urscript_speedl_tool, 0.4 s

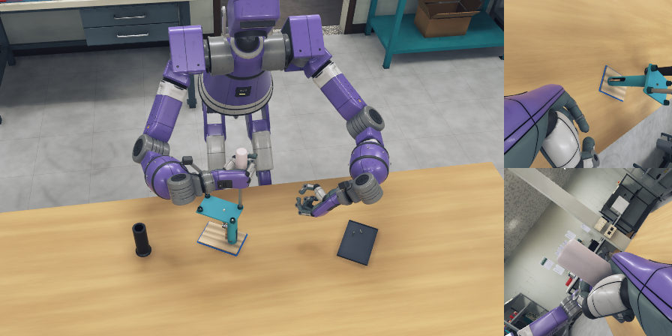R 29 1061 1068, 53 -2 85, 85 -3 -53, 0, tips 35 63 103, 20 36 69, 6 36 68, -9 32 63. L 171 1224 1069, -75 14 65, 29 -81 51, 2, tips 18 -34 107, 18 -60 108, 6 -44 74, -10 -40 66. Base. Camera 1362, 2 72 69, 100 -3 0

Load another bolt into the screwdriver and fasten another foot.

speedl(in_tool([0.008, 0.001, -0.003, 0.00, 0.00, 0.00]), a=5) # right
rq_move(255) # right
set_thumb([0.000, 0.000, 0.000]) # right
set_index([0.000, 0.000, 0.000]) # right
set_middle([-0.004, 0.000, 0.002]) # right
set_ring([0.000, 0.000, 0.000]) # right
speedl(in_tool([-0.025, -0.003, -0.023, 0.13, -0.04, -0.28]), a=5) # left
rq_move(249) # left
set_thumb([0.000, 0.000, 0.000]) # left
set_index([0.000, 0.000, 0.000]) # left
set_middle([0.000, 0.000, 0.000]) # left
set_ring([0.000, 0.000, 0.000]) # left
set_base([0.000, 0.000, 0.000])
